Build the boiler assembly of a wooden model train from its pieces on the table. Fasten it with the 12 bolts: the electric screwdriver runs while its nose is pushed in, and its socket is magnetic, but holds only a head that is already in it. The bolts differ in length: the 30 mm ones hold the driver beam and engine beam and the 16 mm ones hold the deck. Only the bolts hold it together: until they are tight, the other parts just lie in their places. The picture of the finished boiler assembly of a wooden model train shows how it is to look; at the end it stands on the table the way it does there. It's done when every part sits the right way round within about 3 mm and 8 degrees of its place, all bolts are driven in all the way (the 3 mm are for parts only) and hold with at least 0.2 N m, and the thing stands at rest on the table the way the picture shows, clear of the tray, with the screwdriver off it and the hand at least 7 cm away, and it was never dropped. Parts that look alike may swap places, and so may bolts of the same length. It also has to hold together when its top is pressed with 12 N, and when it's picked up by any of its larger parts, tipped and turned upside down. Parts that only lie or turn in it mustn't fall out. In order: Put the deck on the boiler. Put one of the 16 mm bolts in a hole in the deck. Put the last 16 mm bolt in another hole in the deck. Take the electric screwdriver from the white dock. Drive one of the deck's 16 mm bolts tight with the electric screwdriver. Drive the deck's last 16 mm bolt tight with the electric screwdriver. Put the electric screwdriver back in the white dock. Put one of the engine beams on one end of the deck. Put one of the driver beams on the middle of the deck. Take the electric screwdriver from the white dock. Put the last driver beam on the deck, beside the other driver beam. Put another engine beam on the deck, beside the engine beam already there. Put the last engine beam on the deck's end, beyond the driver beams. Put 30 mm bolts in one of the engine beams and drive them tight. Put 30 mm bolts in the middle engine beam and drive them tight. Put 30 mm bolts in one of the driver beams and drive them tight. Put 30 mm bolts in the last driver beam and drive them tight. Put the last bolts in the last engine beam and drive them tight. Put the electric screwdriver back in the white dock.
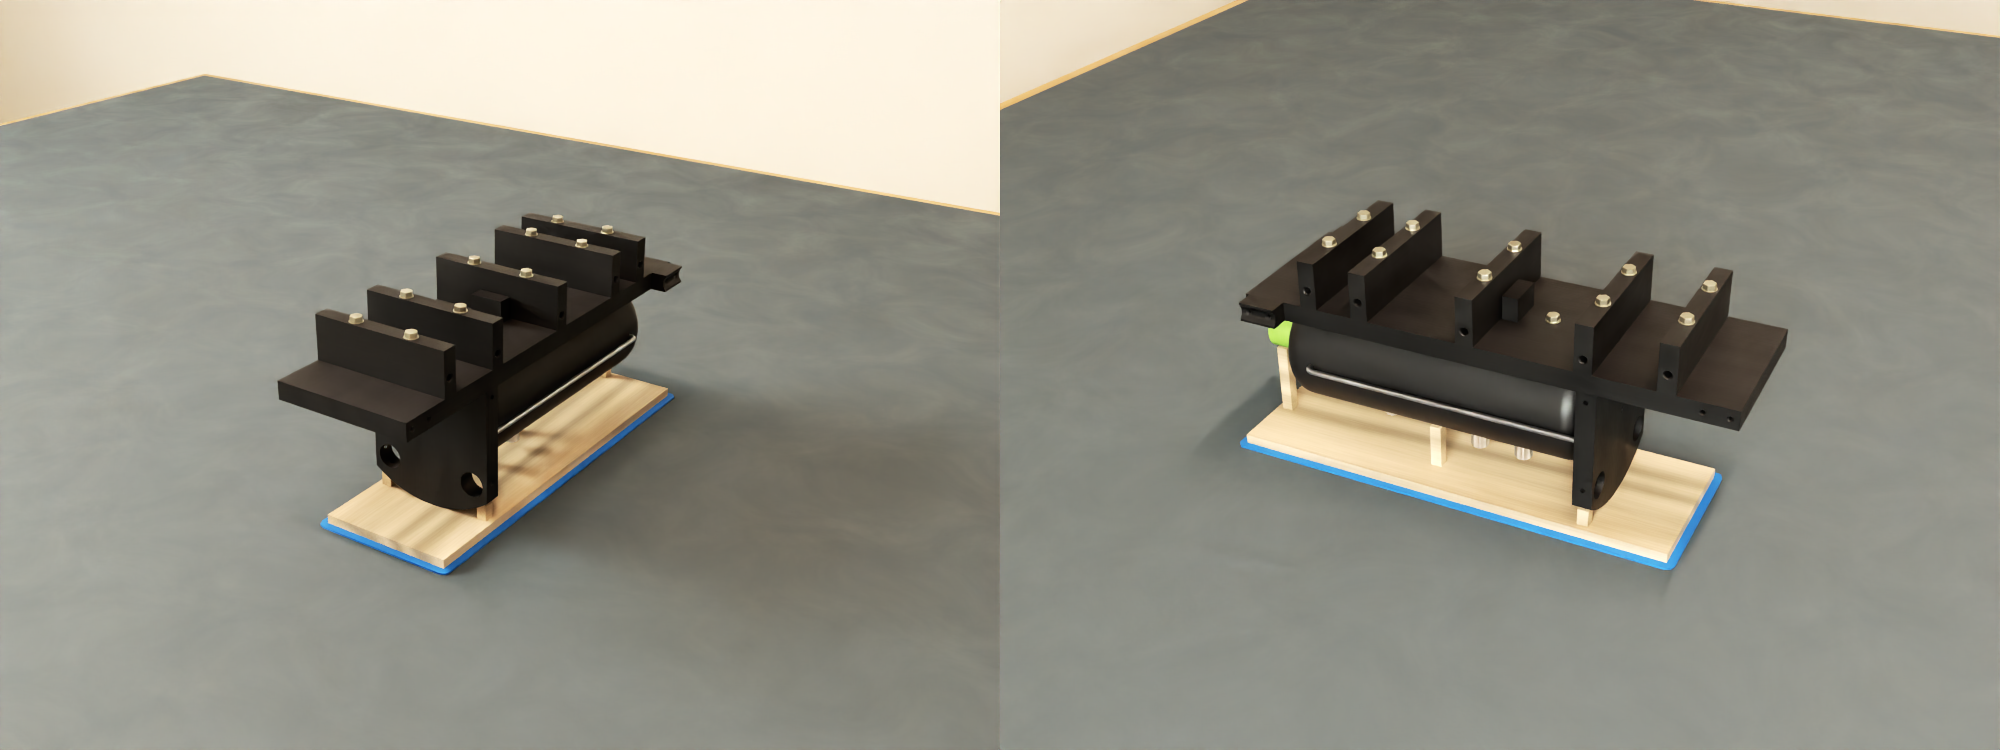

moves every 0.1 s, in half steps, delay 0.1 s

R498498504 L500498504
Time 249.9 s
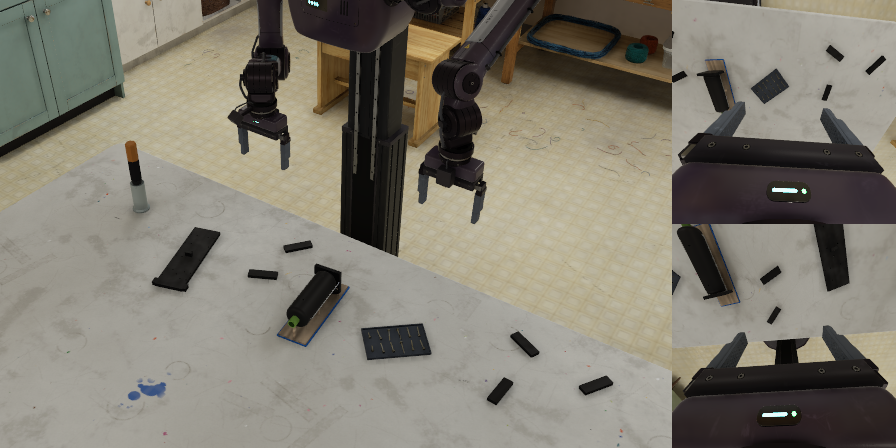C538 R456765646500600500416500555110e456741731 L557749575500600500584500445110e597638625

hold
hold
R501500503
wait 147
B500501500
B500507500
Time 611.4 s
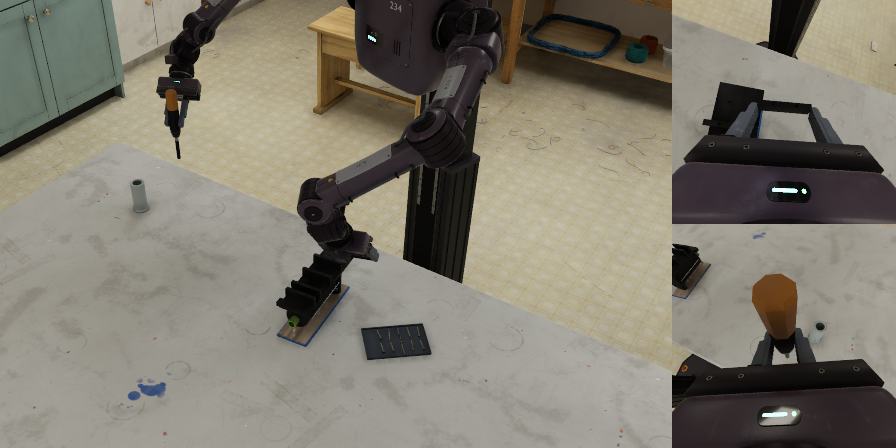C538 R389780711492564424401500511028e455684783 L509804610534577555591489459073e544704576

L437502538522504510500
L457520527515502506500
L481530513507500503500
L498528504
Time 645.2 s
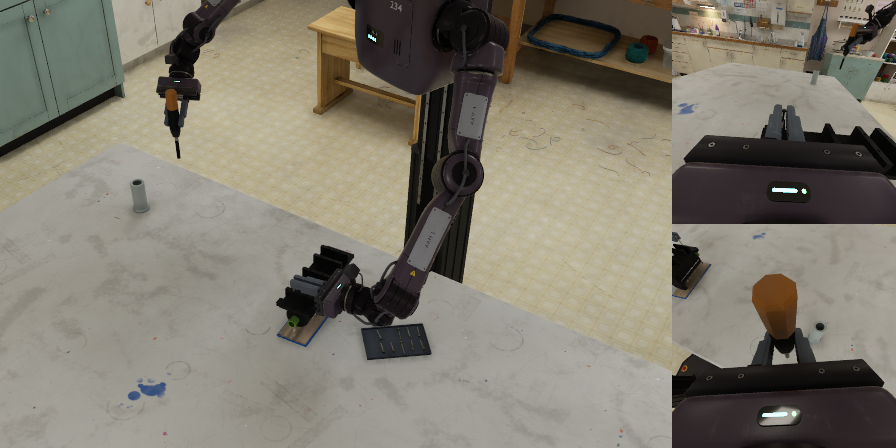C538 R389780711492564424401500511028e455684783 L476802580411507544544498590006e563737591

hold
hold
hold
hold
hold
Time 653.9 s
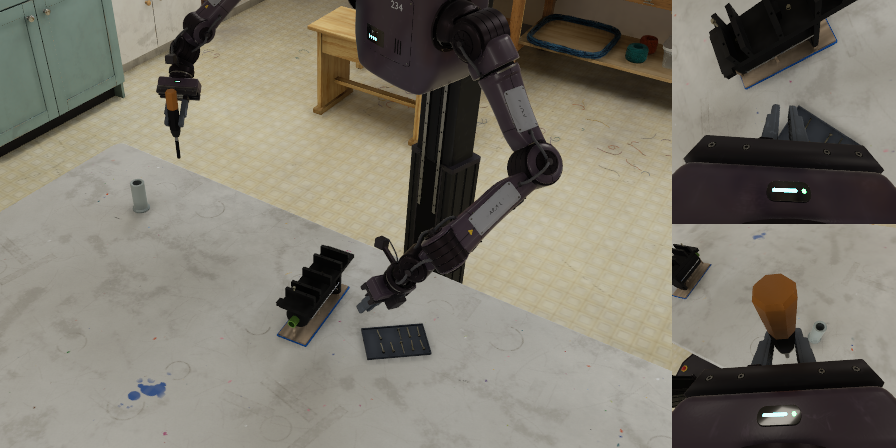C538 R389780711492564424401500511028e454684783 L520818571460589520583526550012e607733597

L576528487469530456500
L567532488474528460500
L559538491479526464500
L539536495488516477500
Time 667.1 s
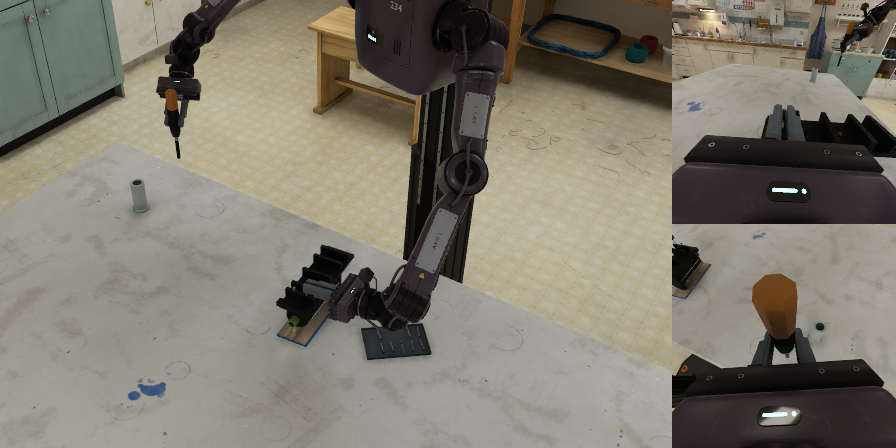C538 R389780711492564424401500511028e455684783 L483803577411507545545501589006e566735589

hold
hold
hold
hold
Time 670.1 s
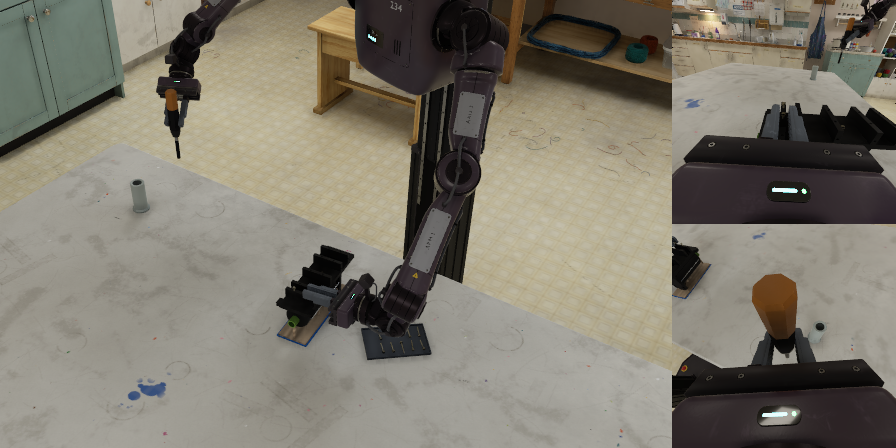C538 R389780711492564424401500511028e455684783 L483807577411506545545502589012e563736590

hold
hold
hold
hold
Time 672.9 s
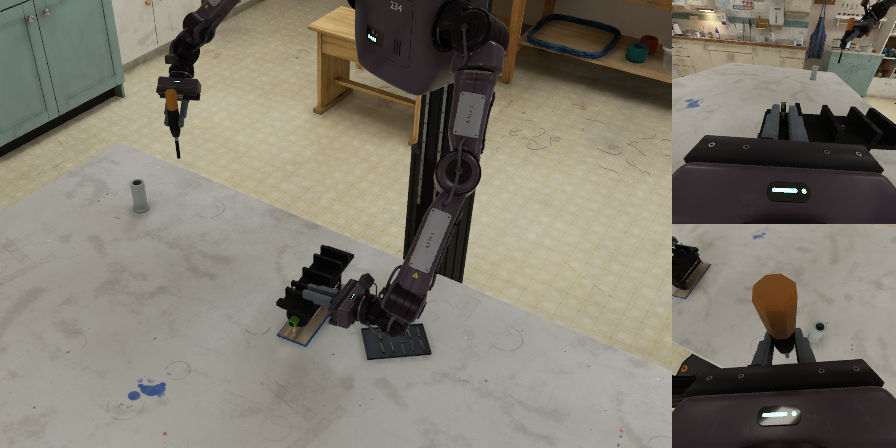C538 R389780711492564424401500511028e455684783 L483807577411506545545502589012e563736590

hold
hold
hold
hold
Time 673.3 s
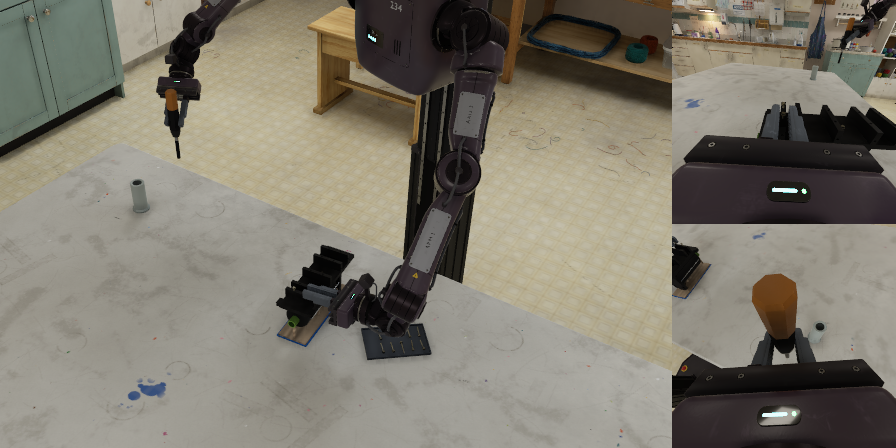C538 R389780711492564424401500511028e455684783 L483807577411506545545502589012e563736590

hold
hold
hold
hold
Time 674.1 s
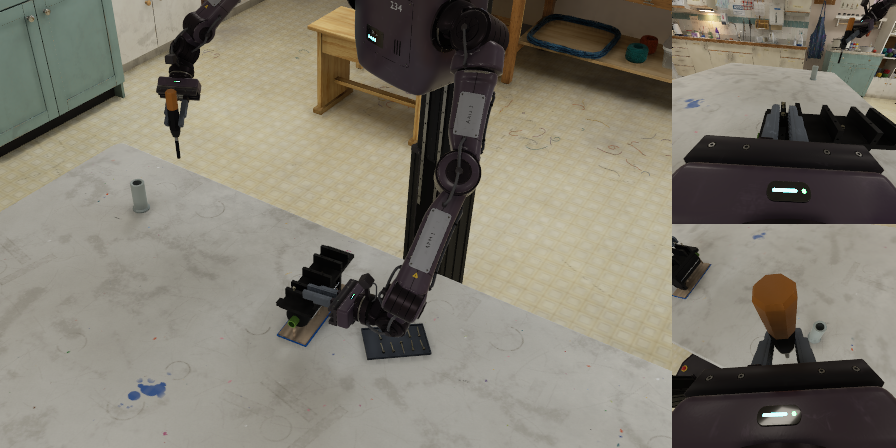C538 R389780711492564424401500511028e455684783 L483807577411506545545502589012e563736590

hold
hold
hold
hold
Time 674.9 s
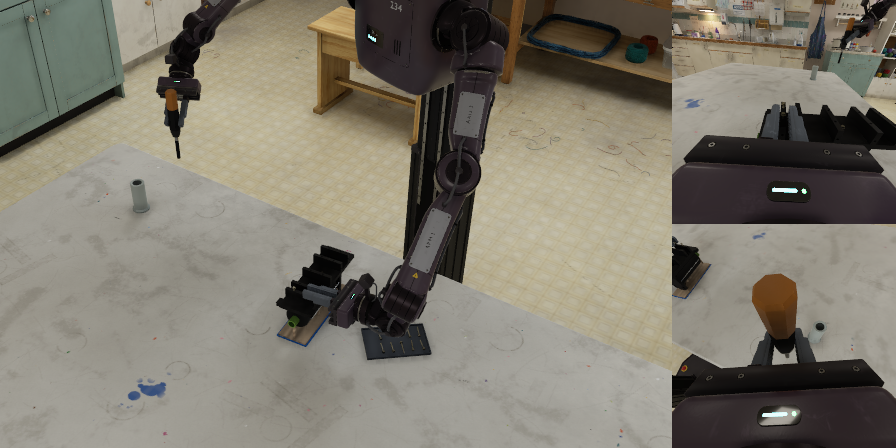C538 R389780711492564424401500511028e455684783 L483807577411506545545502589012e563736590

hold
hold
hold
hold
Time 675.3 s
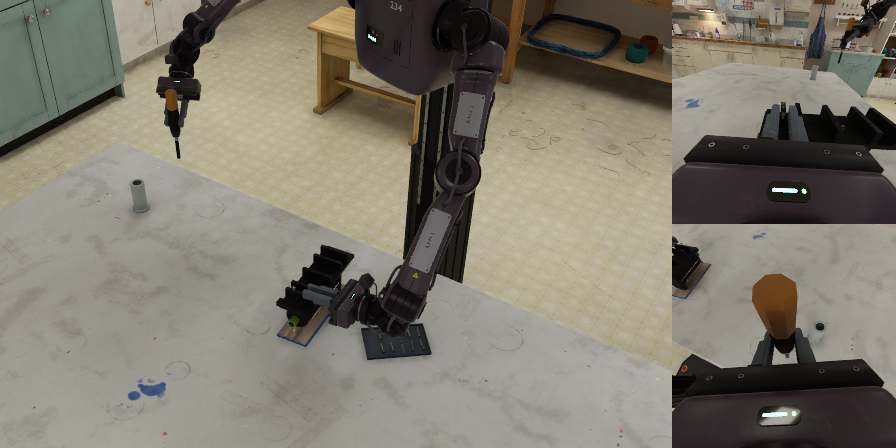C538 R389780711492564424401500511028e455684783 L483807577411506545545502589012e563736590

hold
hold
hold
hold
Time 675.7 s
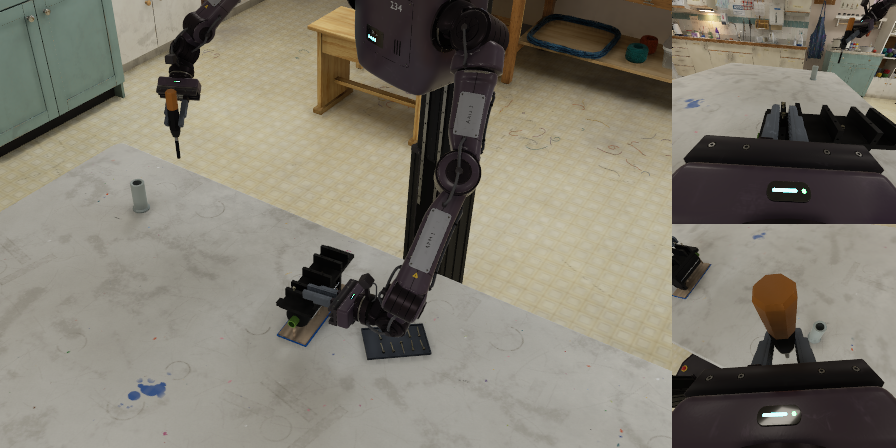C538 R389780711492564424401500511028e455684783 L483807577411506545545502589012e563736590

hold
R508496492500498500500 L508492497
R518494479 L518482493500498500500e503494493
R524492469500496500500 L525476489499498497500
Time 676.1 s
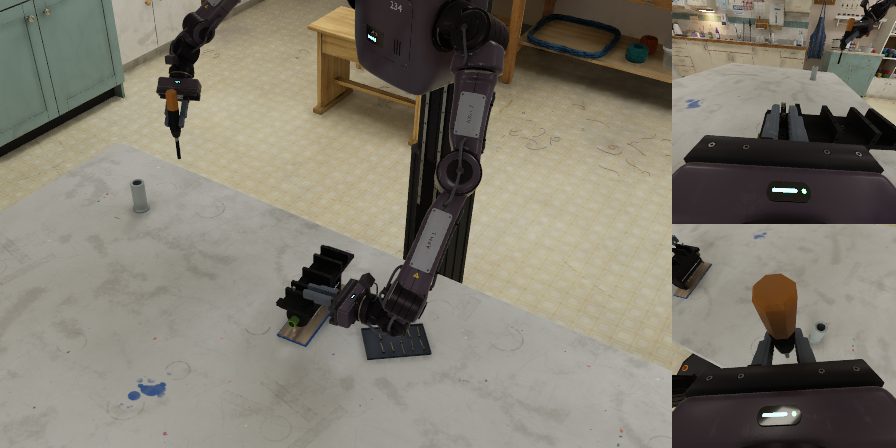C538 R390780709492564424400500510028e455684783 L484805576410507544544502590012e564735589

R527492468 L525476489497500497500
R524494469500496500500 L521480492493500497500
R524494471 L518480499493502497500e511502500
R522494470497496501500 L517478505496504498500e536516512
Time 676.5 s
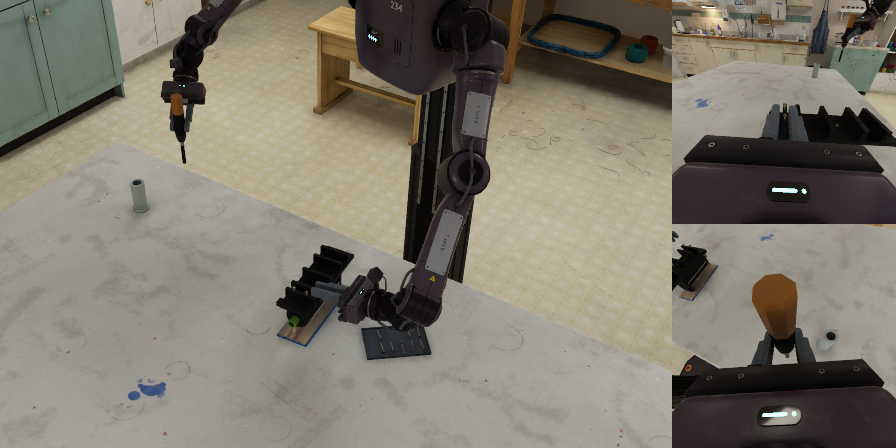C538 R395779702495564424400500507028e454684783 L488801574411511543544504590012e567735589

R526494466499496502500 L524484500490504493500
R533492455500494500500 L538502488474504484500
R538490449500494500500 L547514483466504478500
R544490441500494500500 L549520482460506476500
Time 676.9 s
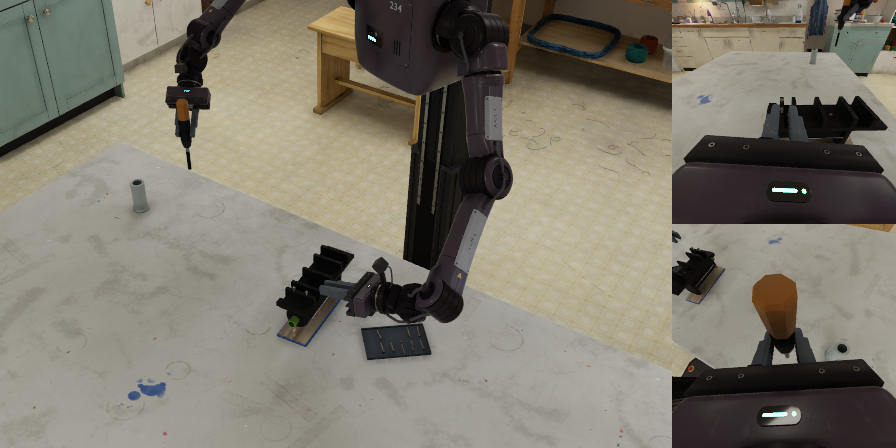C538 R401779693498564423400500503028e454685782 L495801572414528543548513587012e584741596

R551490429500492500500 L555524480452510470500e573490513
R555490419500490500500 L562528479448516464500
R556490418499490502500 L571532479445522461500
R558490418500490500500e481526474 L578534477445526456500
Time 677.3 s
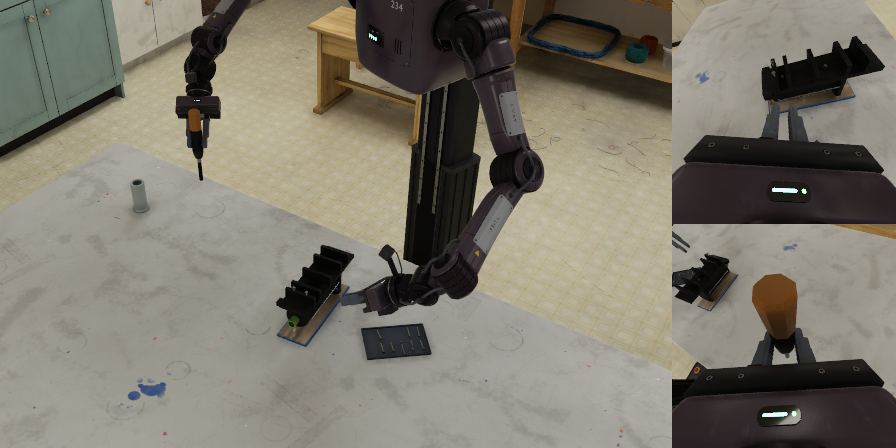C538 R413777675502564423400499496028e451690779 L509808568431564534564530571012e599738598

R556488418500490500500 L580532476447530452500
R555488419498492499500 L579530476451534452500
R557492420498492499500 L576528477457534453500
R557490420500490500500e475532458 L571524479463532455500
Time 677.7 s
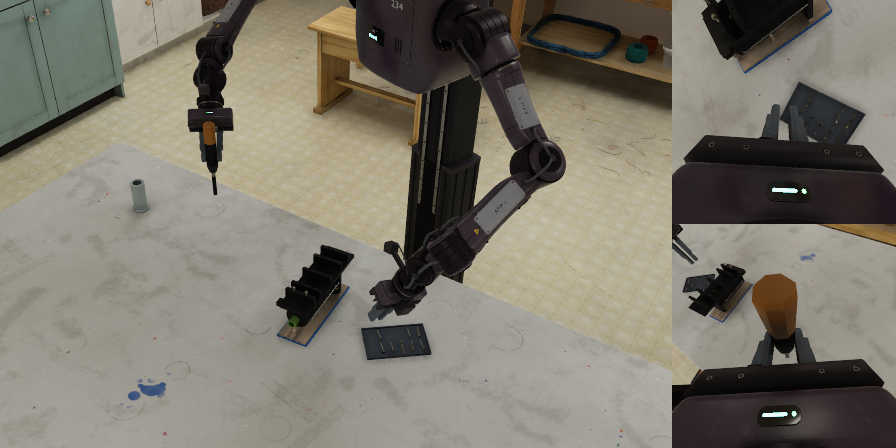C538 R425776657508564424401500490028e447697773 L526815562467593517588524541012e606730593

R556490422500490500500 L567522482468532458500
R556490422500490500500 L558516482476528461500
R557490420500490500500 L545508487482520470500
R555488419499492502500 L528506495489514480500
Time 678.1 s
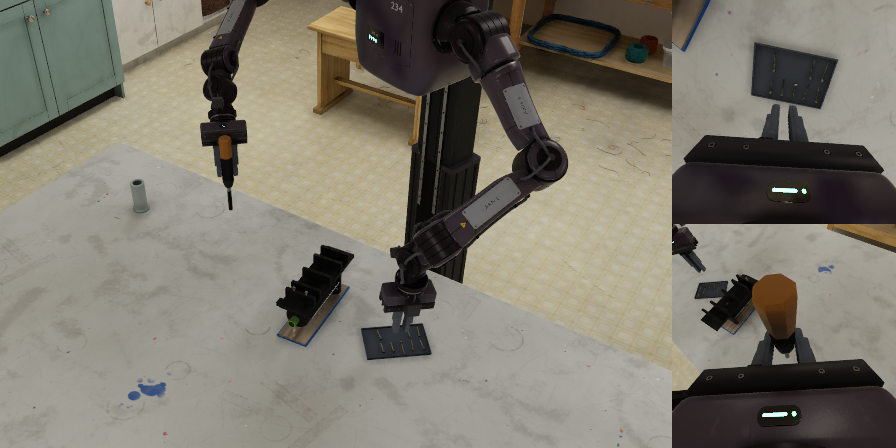C538 R437774639514564425402500482028e442704761 L538819558496600502598504519012e604728589

R555488419499492502500 L513502499
R555488419498490499500
R556490418498490499500
R557490420500492500500e489522416
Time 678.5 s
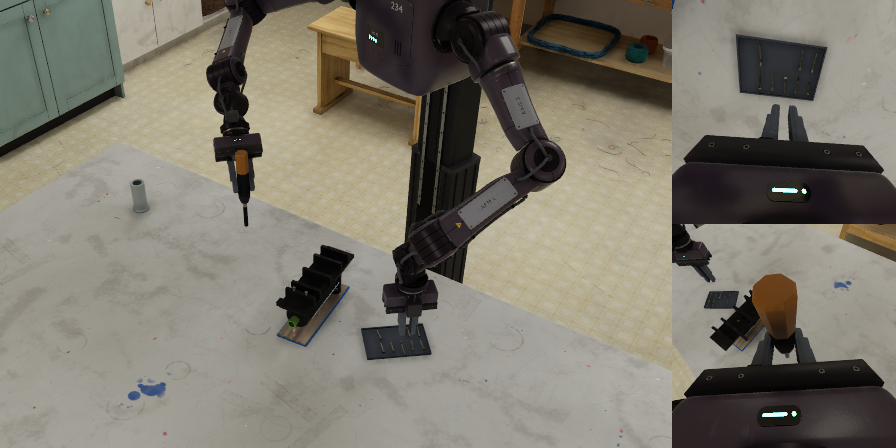C538 R449773620519564426403500475028e439712746 L539819558500600500599500516012e604728589

R558488423500492500500
R556488422500490500500
R556490422500490500500
R556488422499492502500
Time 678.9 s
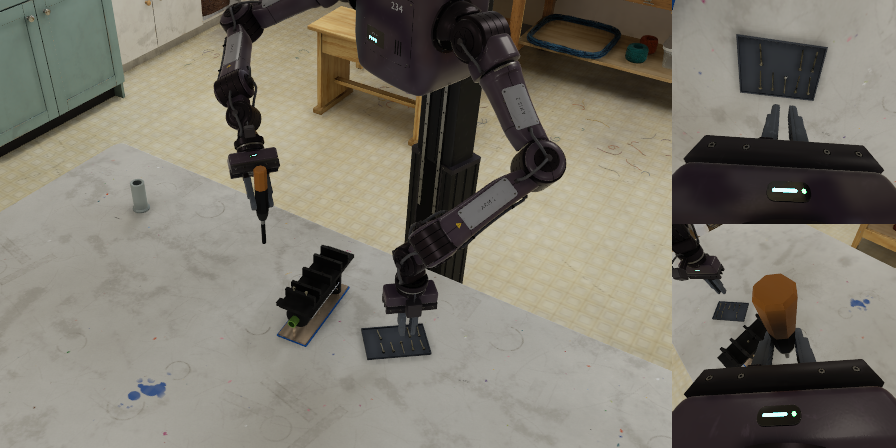C538 R461771602524565428405500468028e438716727 L539819558500600500599500516012e604728589

R557490425500492500500e512504409
R555490424498490499500
R555490426498490499500
R544500439500494500500
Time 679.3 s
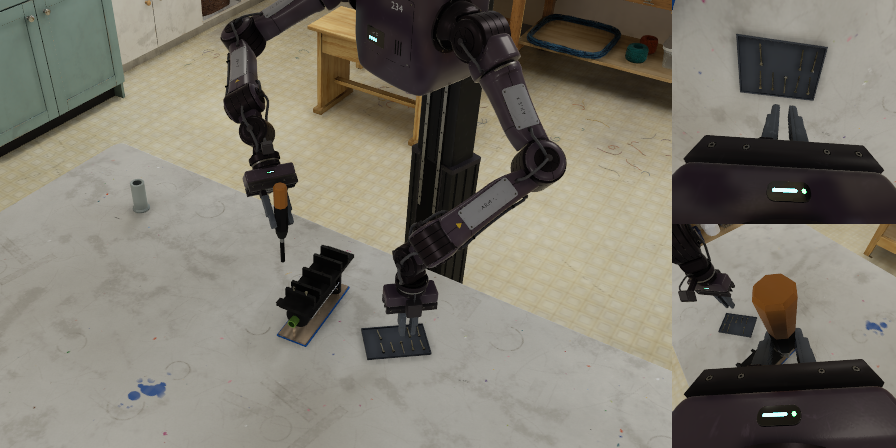C538 R473770584530564429408500461028e442717708 L539819557500600500599500516012e604728589

R531520459499496502500
R516532479
R506532496
R500520504
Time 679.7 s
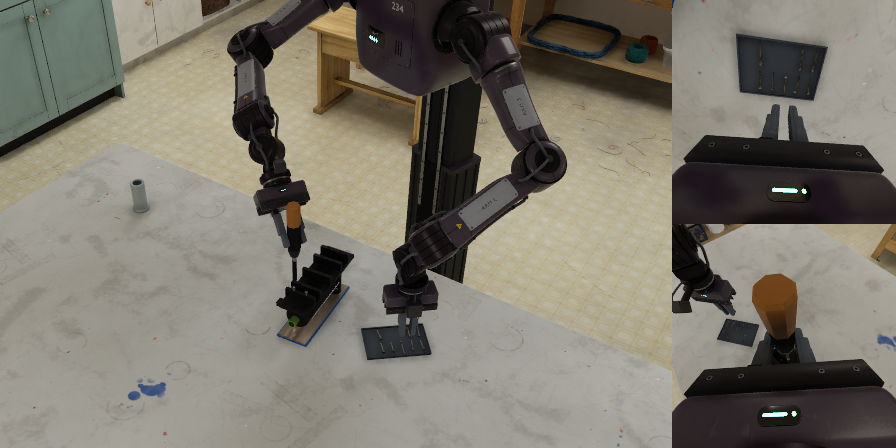C538 R478776577530565430409499460028e446719700 L539820557500600500599500516012e604728589

R499508506
R500500504
hold
hold
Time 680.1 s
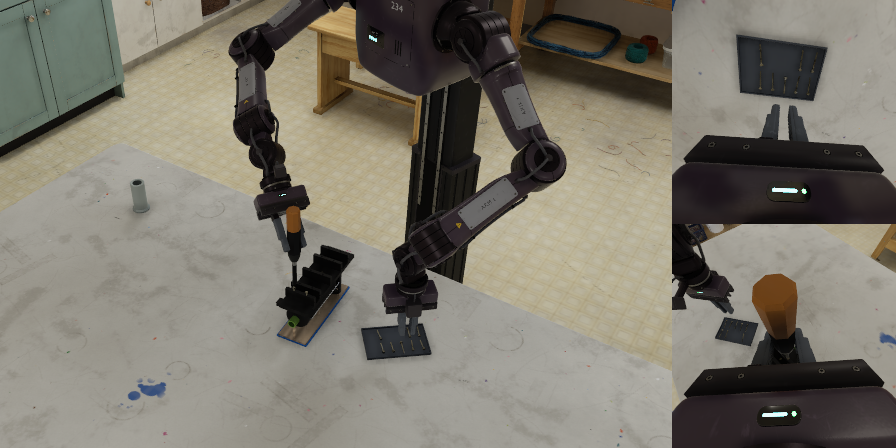C538 R478777577530564430408499460028e447720700 L539819558500600500599500516012e604728589

hold
hold
hold
hold
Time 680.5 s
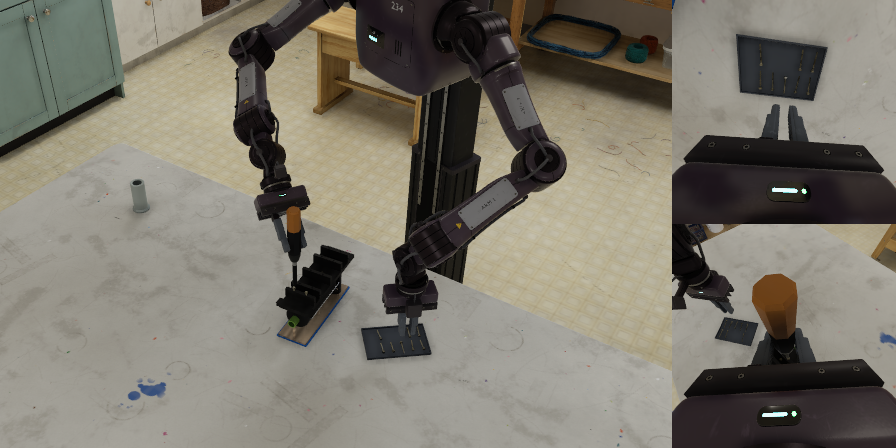C538 R478777577530565430408499460028e447720700 L539819558500600500599500516012e604728589

hold
hold
hold
hold
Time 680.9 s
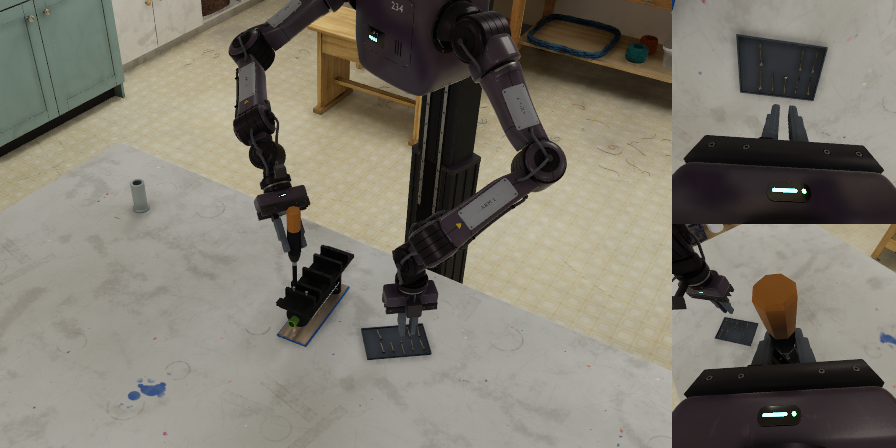C538 R478777577530565430408499460028e447720700 L539819558500600500599500516012e604728589

hold
hold
hold
hold
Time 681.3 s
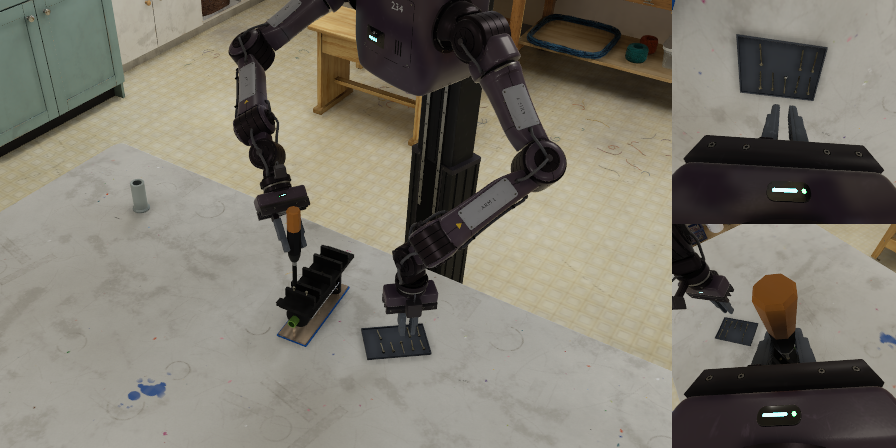C538 R478777577530565430408499460028e447720700 L539819558500600500599500516012e604728589

hold
R498500504
R498504504
R500506504
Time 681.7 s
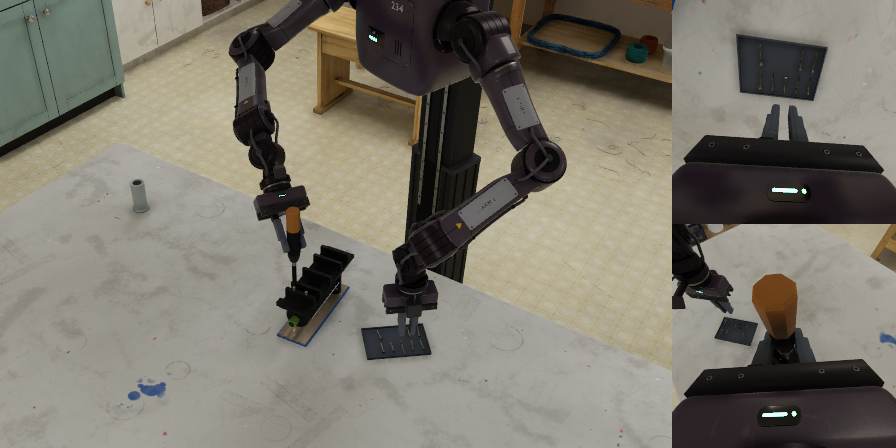C538 R478778577530564430408499460028e447720700 L539819558500600500599500516012e604728589

R499508506
R498504505500498500500
R498500504
R501496503
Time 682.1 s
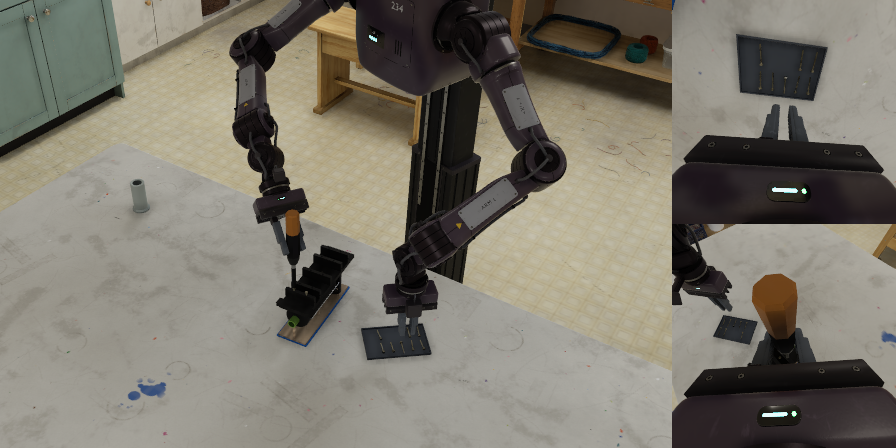C538 R477780577531565430409500459028e447720700 L539819558500600500599500516012e604728589

hold
hold
hold
hold
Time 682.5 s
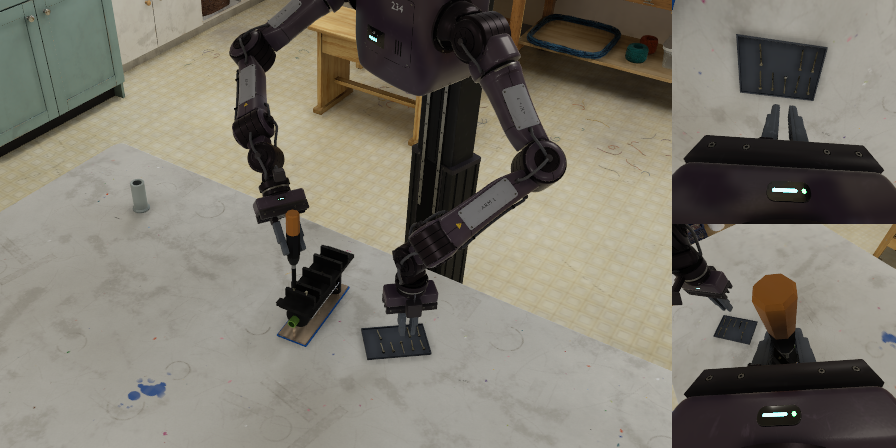C538 R477780577531565430409500459028e447720700 L539819558500600500599500516012e604728589

hold
R500498504
R500498504498502499500
R500500504
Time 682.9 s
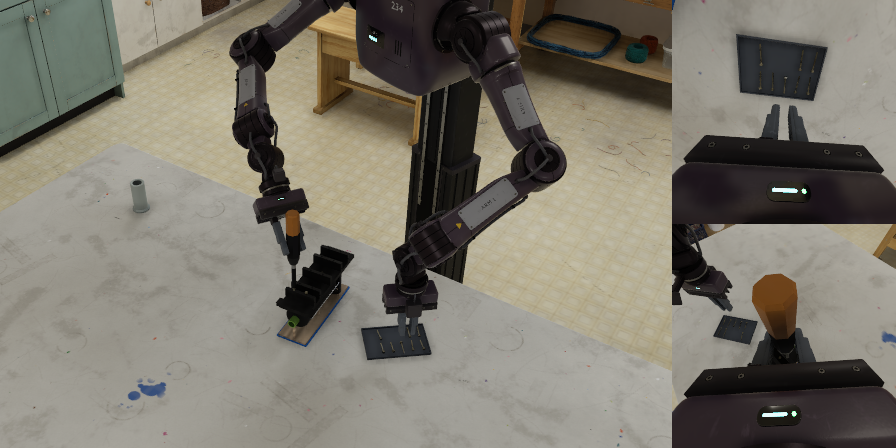C538 R477780578531564430409500459028e447720700 L539819557500600500599500516012e604728589

R500500504
R501500503
R501502503
hold
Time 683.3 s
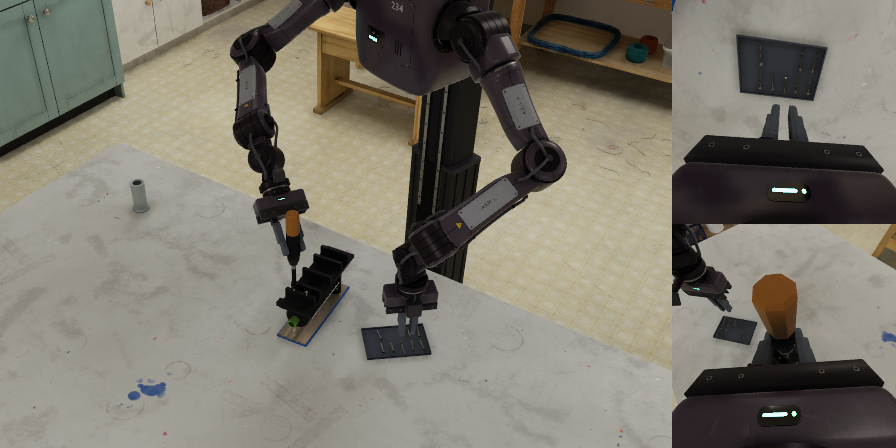C538 R477780577531564430408500460028e447721700 L539819558500600500599500516012e604728589

R500504504
hold
R499504506
hold
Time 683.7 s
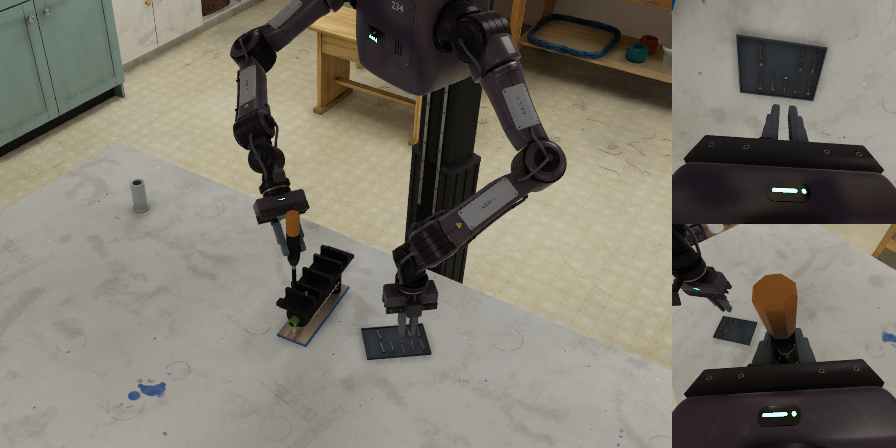C538 R477780578531564429408500460028e447721701 L539819558500600500599500516012e603728589

R500506504
hold
hold
R500506504
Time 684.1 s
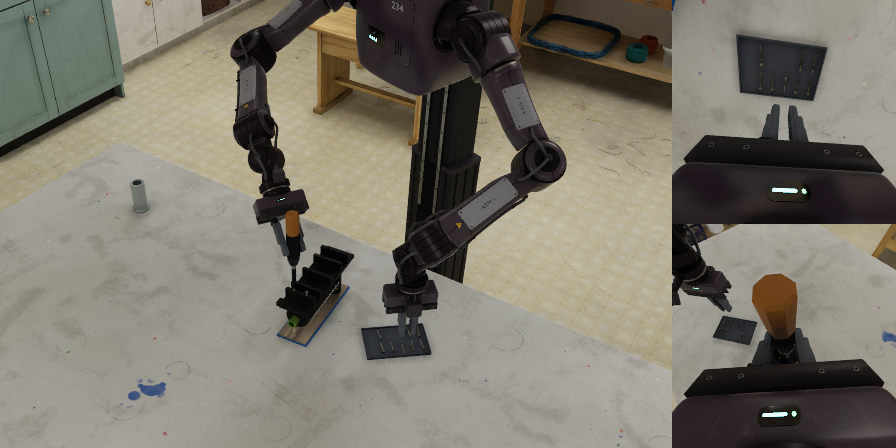C538 R477780578531564429408500460028e447721701 L539819558500600500599500516012e603728589

hold
R499506506
R501508507
hold
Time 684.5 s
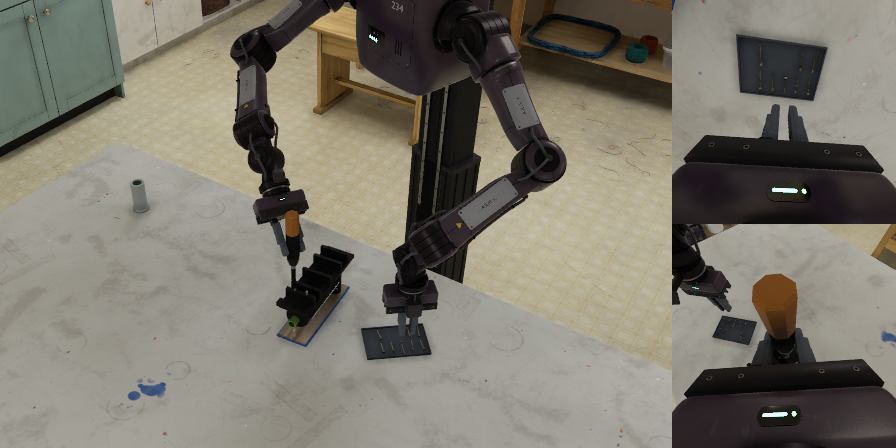C538 R477781578531564429408499460028e447721701 L539819558500600500599500516012e603728589

R502508505
R500508504
R501512507
R499508506
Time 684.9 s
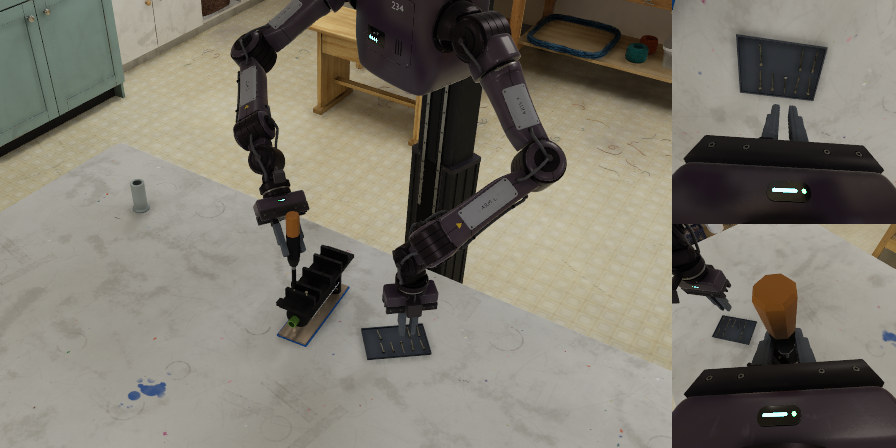C538 R477781578531564429408499460028e448721701 L539819558500600500599500516012e603728589

R499510506
R499512506
hold
hold
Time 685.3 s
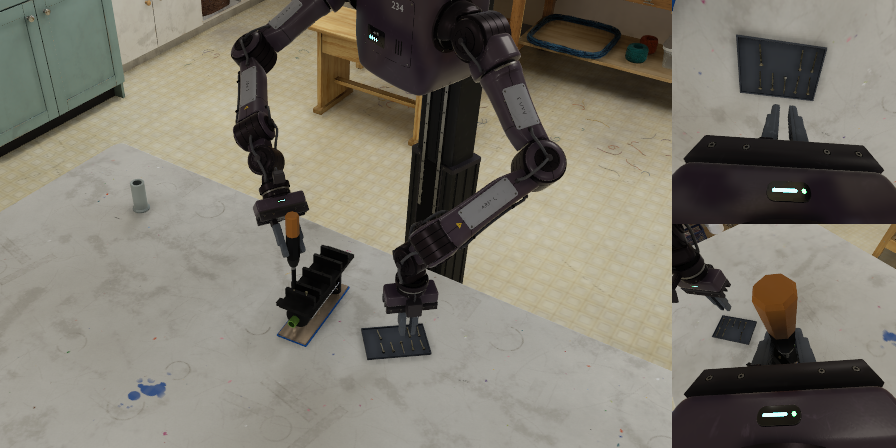C538 R477782578531563429408499460028e448722701 L539819558500600500599500516012e603728589

hold
R499510506
hold
R500510504
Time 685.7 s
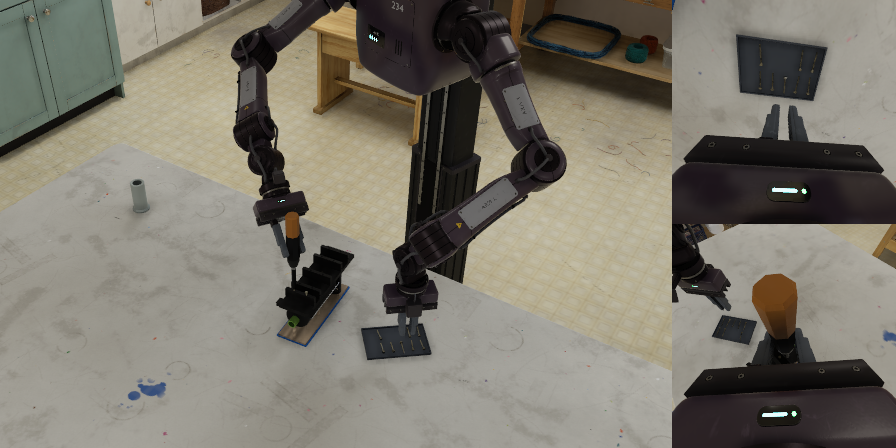C538 R477782578531563429408499460028e448722701 L539819558500600500599500516012e603728589

hold
hold
R501510507
hold
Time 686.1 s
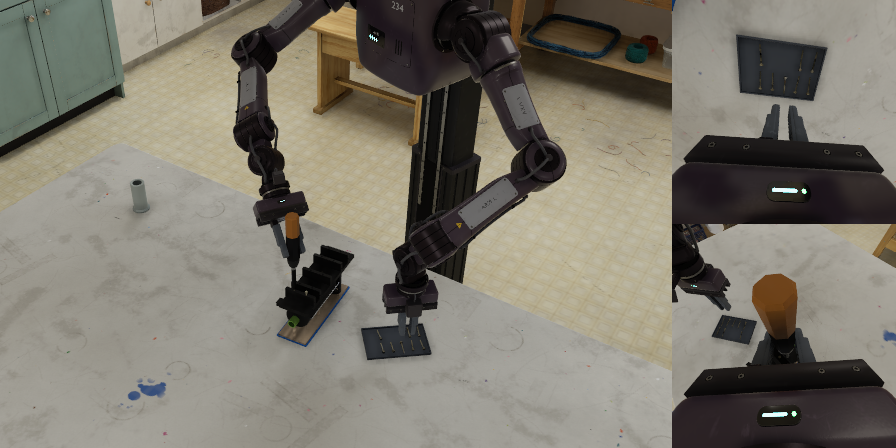C538 R477782578531563429408499460028e448722701 L539819558500600500599500516012e603728589

hold
hold
hold
hold
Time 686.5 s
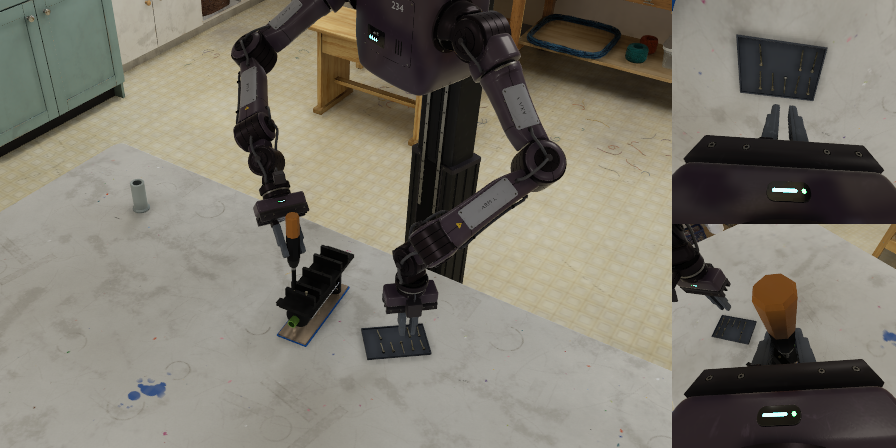C538 R477782578531563429408499460028e448722701 L539819558500600500599500516012e603728589

hold
hold
hold
hold
